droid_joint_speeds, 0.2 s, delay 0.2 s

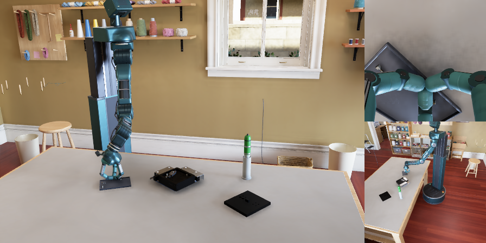R joints 38 30 62 -37 -77 -109, 423 -355 766, -1 0 -100, 26 96 0, 2, tips 0 -10 135, 8 5 135, -8 5 135. Torso joints 668. Base. Camera 1762 -1185 1548, -68 67 -30, 71 71 -3

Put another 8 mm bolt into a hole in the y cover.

[-0.01, 0.16, -0.30, -0.02, 0.10, 0.10, 1.00, 0.000, 0.000, 0.000, 0.000, 0.000, 0.000, 0.000, 0.000, 0.000, 0.000, 0.000, 0.000, 0.00]
